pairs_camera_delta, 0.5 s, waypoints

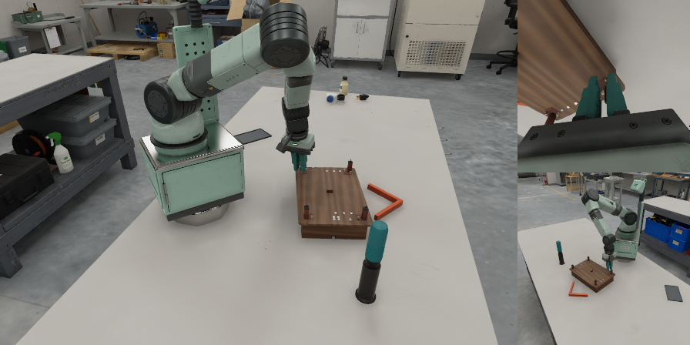R 138 -20 1174, 14 77 62, -88 -19 43, 14. Camera 697, -2 -85 -52

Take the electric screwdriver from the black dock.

position x=-1 y=-7 z=-7 rotation rx=-0.1 ry=-0.4 rz=+0.1
